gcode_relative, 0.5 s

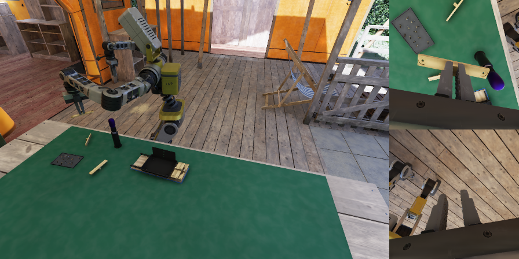R 413 -168 272, 0 0 -100, 70 -71 0, 22. L 371 389 271, 0 0 -100, -77 -64 0, 7. Base. Camera -312 1299 852, 5 -81 -59, -100 -7 2

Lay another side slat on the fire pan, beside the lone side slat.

T1 G91 G1 X7.1 Y17.0 Z-0.2 A0.1 B0.2 C2.3 S21.8
T2 G91 G1 X-16.6 Y14.6 Z-0.1 A0.1 B0.0 C2.1 S0.0
M100 (base) 13.5 1.8 14.7
